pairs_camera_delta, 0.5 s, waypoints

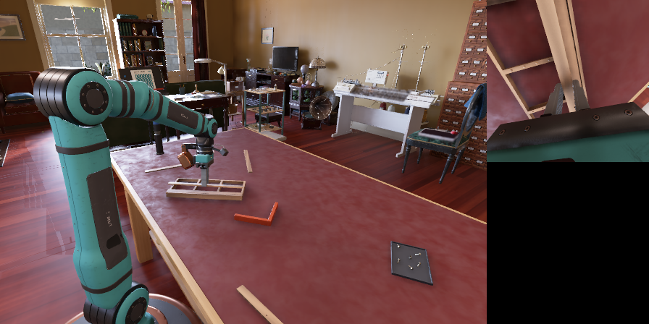R -156 84 1164, -2 98 19, -11 19 -98, 20. Base. Camera 578, 0 -92 -38

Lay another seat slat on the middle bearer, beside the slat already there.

position x=-2 y=+13 z=+7 rotation rx=-0.1 ry=+0.0 rz=+0.0 grip=-3 | base forward=+0 left=+0 turn_left=+0.0
